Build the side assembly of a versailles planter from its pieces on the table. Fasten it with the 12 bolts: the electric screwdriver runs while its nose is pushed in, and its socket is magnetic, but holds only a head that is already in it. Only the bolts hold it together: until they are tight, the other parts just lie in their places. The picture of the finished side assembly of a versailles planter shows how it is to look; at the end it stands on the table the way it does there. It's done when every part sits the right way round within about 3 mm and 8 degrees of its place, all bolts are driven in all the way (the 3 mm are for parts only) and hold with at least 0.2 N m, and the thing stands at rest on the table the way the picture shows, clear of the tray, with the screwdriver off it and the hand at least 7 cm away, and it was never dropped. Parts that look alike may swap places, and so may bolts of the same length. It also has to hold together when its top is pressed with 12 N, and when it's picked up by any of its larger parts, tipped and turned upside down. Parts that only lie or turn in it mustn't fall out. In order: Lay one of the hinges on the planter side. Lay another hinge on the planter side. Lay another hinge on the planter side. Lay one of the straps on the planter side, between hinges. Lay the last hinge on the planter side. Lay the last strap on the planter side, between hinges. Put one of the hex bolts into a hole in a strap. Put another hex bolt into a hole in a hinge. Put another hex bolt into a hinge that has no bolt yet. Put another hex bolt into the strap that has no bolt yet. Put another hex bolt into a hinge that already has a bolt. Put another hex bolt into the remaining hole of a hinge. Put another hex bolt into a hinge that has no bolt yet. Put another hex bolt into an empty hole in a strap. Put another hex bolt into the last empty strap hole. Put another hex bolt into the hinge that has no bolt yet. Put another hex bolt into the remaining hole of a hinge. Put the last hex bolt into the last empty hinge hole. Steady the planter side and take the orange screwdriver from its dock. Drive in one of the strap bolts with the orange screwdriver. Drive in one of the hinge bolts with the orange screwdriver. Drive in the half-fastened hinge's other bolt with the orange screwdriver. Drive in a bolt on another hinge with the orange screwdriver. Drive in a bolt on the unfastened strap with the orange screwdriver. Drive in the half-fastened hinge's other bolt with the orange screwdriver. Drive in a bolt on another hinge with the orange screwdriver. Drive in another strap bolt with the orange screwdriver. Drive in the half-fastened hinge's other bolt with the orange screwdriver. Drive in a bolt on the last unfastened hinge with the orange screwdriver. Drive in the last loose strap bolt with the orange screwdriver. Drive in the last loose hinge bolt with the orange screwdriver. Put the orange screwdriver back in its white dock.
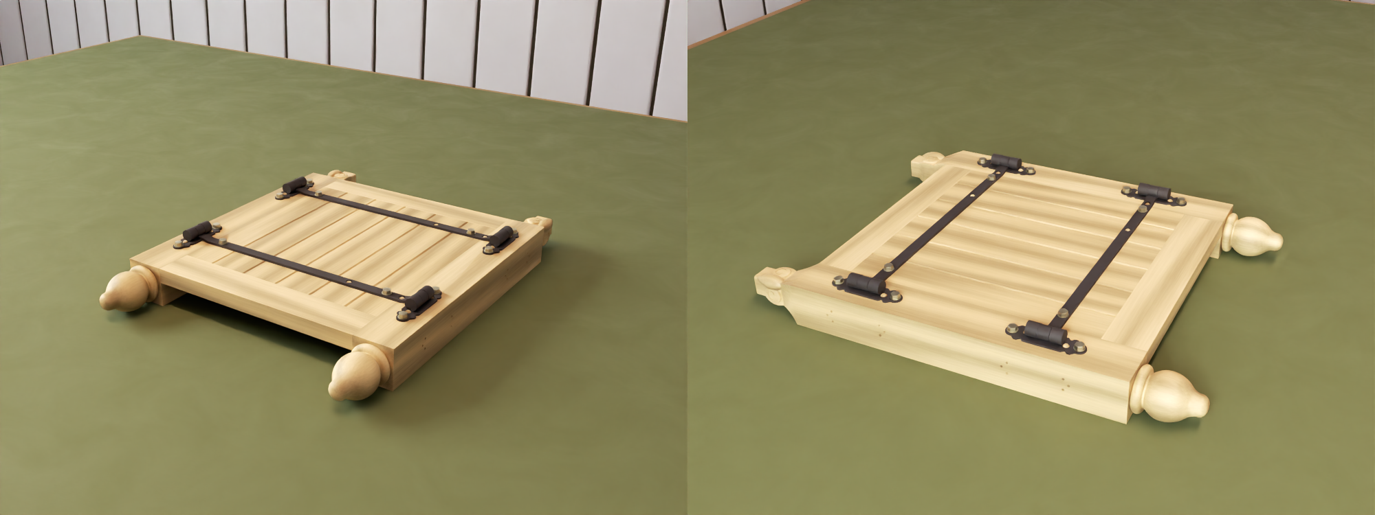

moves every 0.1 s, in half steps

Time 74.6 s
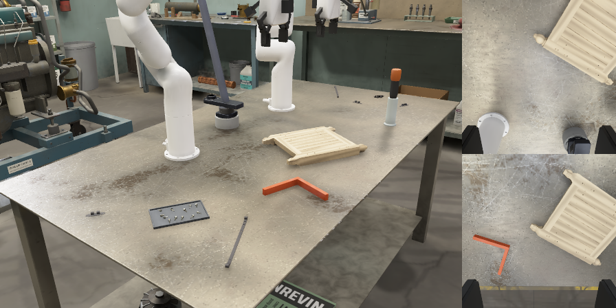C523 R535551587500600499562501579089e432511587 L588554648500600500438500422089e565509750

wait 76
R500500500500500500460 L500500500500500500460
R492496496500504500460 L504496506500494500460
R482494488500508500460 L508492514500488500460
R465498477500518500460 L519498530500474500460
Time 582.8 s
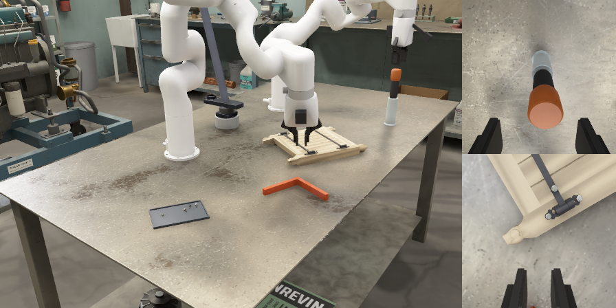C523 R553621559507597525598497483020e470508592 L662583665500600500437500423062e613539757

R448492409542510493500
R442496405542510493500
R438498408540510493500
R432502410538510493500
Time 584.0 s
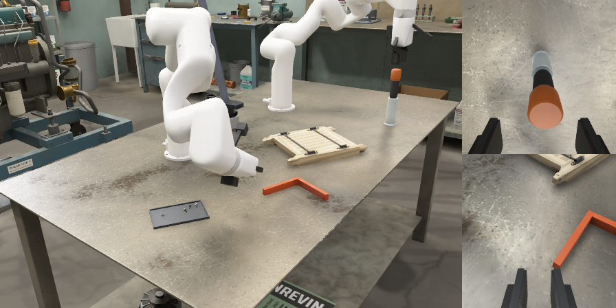C523 R508623510534553578592500461020e471532547 L662583665500600500437500423062e613539757

R403510452518512494500e465556449
R401512454514512496500
R401514462508510498500
R397518467504510498500
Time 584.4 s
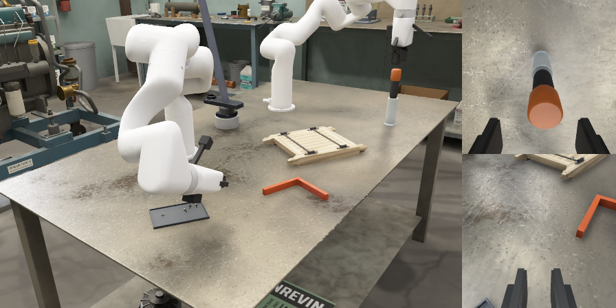C523 R491624501541545579589500454020e462542538 L662583665500600500437500423062e613539757

R397520473502510500500
R393526477502510500500
R399528480500510500500
R410528486500510500500
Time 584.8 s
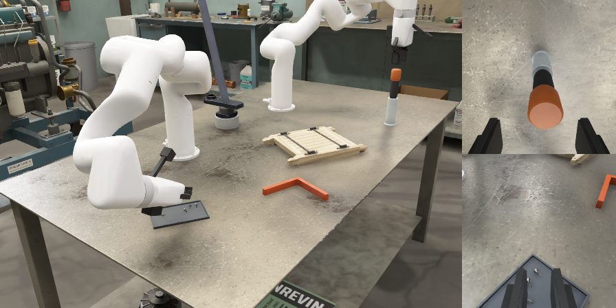C523 R466630495548543576585500447020e452550534 L662583665500600500437500423062e613539757

R428526492
R446524495500504500500
R466522497500504500500
R474518499 L500500500
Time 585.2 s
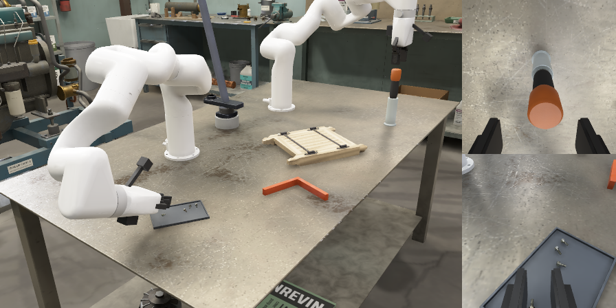C523 R454635494551543574582500443020e445556532 L662583665500600500437500423062e613539757

R484518500
R494514500
R496510500
hold
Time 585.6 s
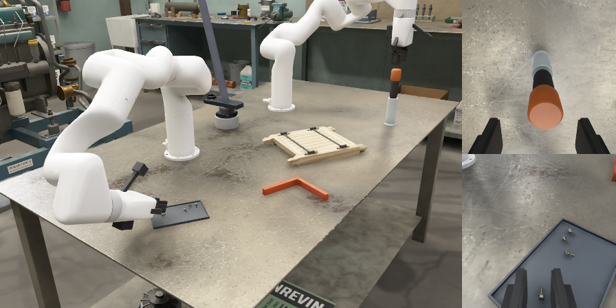C523 R452637494551543574582500443020e444558531 L662583665500600500437500423062e613539757

hold
hold
hold
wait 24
R502500500500502500491
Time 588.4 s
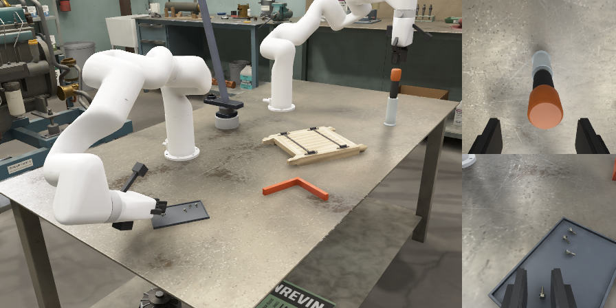C523 R452638494551543574582500443020e444558531 L662583665500600500437500423062e613539757

R504504500500504500500
R506508502500506500500
R506512504500506500500
R506514502500506500500
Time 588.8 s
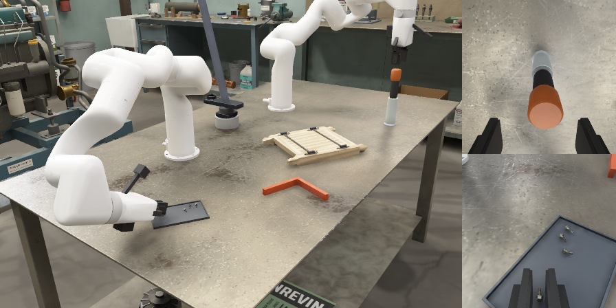C523 R453639494554543572580500440011e444557531 L662583665500600500437500423062e613539757

R504514502
R500512502
R500508500
R500506500
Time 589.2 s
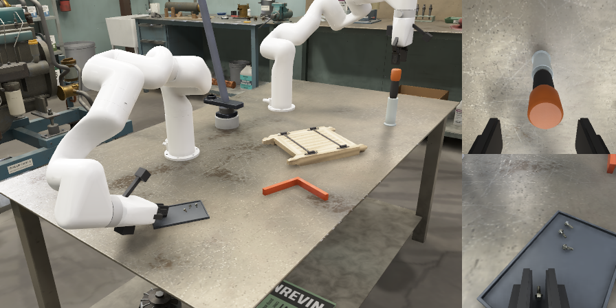C523 R453642495555543571579500439011e444558531 L662583665500600500437500423062e613539757

R500504500
R500504500500500500489
hold
hold
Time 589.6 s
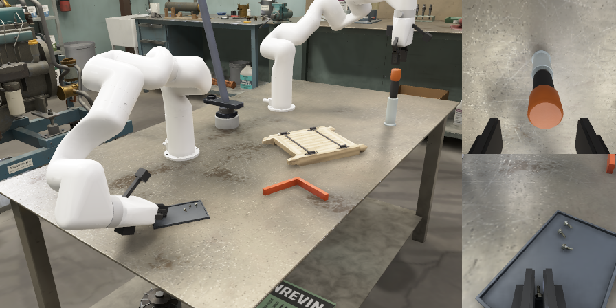C523 R453642494555543571579500439007e444558531 L662583665500600500437500423062e613539757

R498500500
hold
R500504500
R500504500
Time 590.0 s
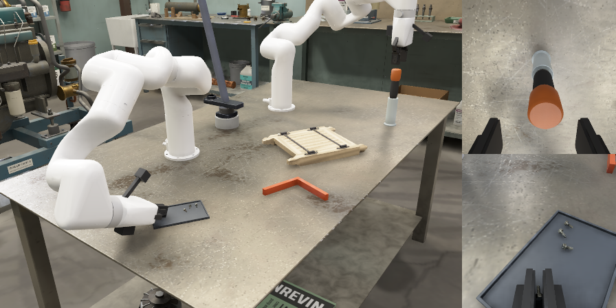C523 R453642494555543572579500439006e444558531 L662583665500600500437500423062e613539757

hold
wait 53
R500502500
R502490500e512492502
R510476500
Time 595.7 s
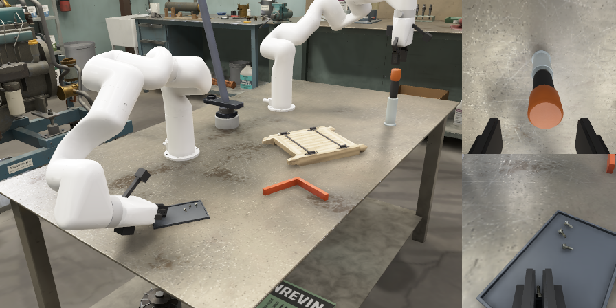C523 R453642495555543572579500439006e444558531 L662583665500600500437500423062e613539757

R530460501
R550456505500498500500
R580458510500496500500
R596464514
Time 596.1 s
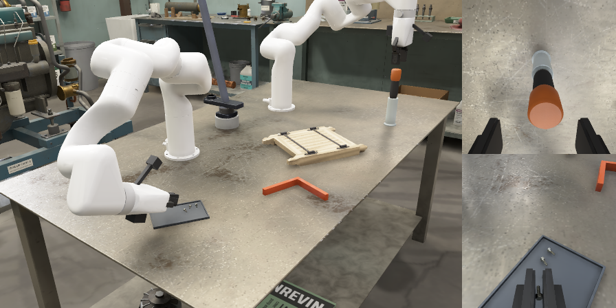C523 R463633495555543572580500439006e450550534 L662583665500600500437500423062e613539757

R608472517500498500500
R607476519500498500500
R609476521
R607480525500498500500
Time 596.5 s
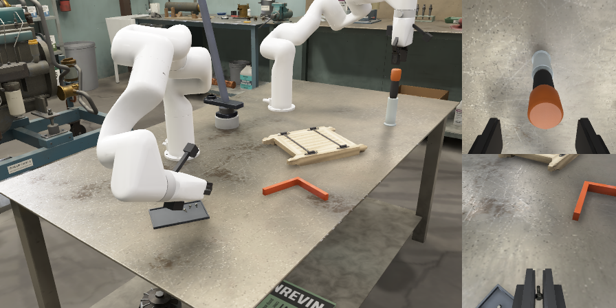C523 R486628500553543573581500441006e459541539 L662583665500600500437500423062e613539757

R601484526498498502500
R607484531
R605484535494498502500e545466535
R597488538492498504500
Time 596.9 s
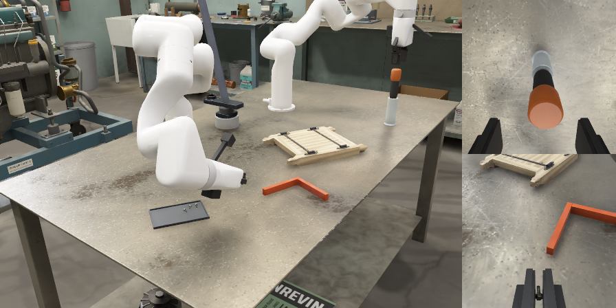C523 R508624506551545573582501442006e467534544 L662583665500600500437500423062e613539757

R597486542490498506500
R593488544488498508500
R597488550484498510500
R597486554482498510500
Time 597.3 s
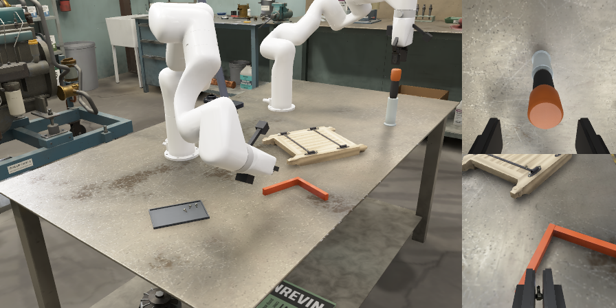C523 R528622516547553570583500444006e474526554 L662583665500600500437500423062e613539757

R593488560480500512500
R588492562478500515500
R588494570476498515500
R582494570474498515500
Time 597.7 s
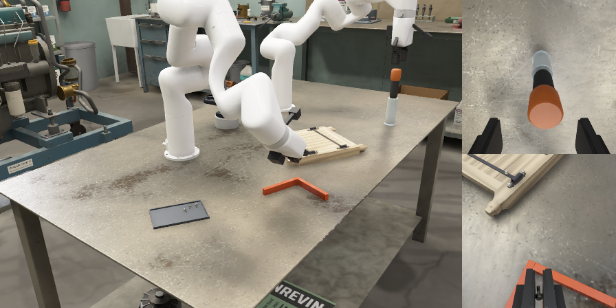C523 R547620529541567562584500445006e478519567 L662583665500600500437500423062e613539757

R580498570472500515500
R580502576472498517500
R574502578470498517500
R572500578468498517500
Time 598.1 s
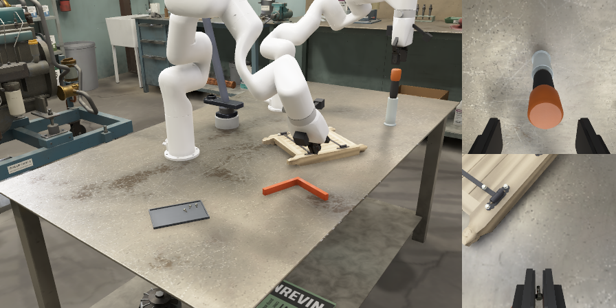C523 R563620544531582548584499446006e479514579 L662583665500600500437500423062e613539757

R572500584466498517500
R566502586466498517500
R560504589466498517500
R556504593466498519500
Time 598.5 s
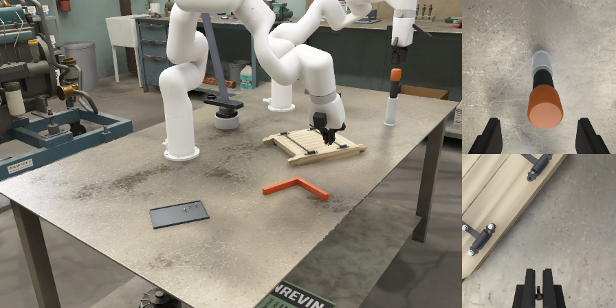C523 R577620562520594528585497448006e482513588 L662583665500600500437500423062e613539756

R554510595464498519500
R550514595464498519500
R542520593466498517500
R536520585468498515500
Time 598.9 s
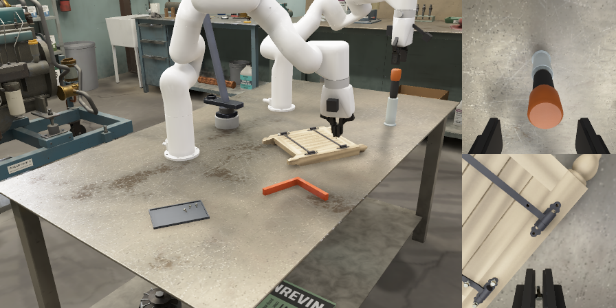C523 R588623582508600504587495450006e489515595 L662583665500600500437500423062e613539756

R528520567472498513500
R521518549480498510500e535520533
R513516528486500506500
R506516520492500504500
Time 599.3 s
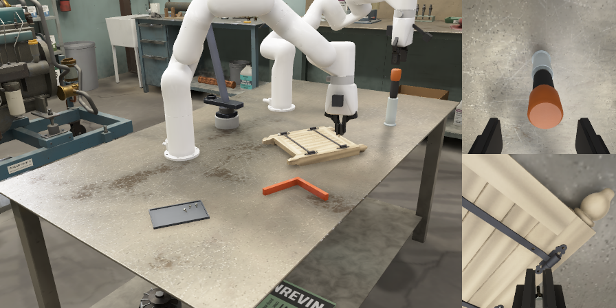C523 R592626592501599490587494452006e496519601 L662583665500600500437500423062e613539757

R504514514494500502500
R502512506
hold
hold
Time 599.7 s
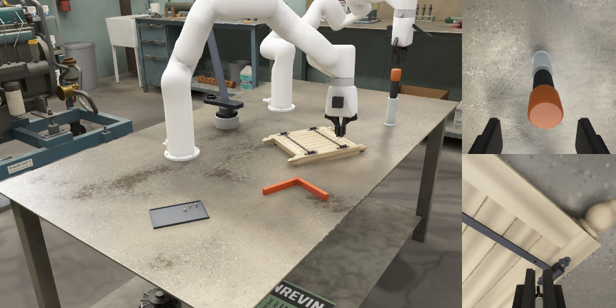C523 R593629595499599486587494452006e498520602 L662583665500600500437500423062e613539757

hold
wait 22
R502504502
R502506506
R502510508
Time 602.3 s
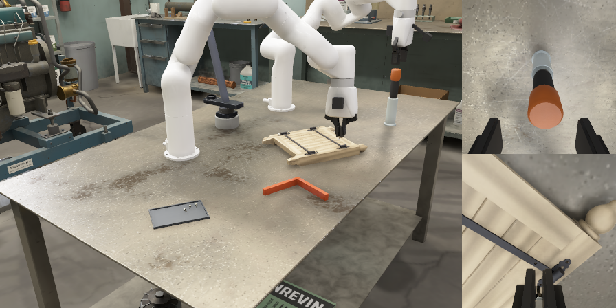C523 R593630595499599486587494452006e499521602 L662583665500600500437500423062e613539757

R504508508500498498500
R502510504
R502510504500500498500
R500512504
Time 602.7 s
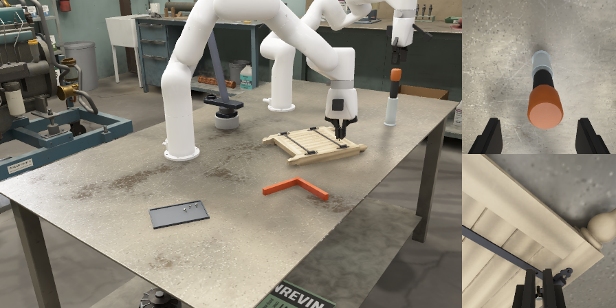C523 R594632597500599486588493452006e499521603 L662583665500600500437500423062e613539757

R500512502
R500510500
R500508500
R500506500
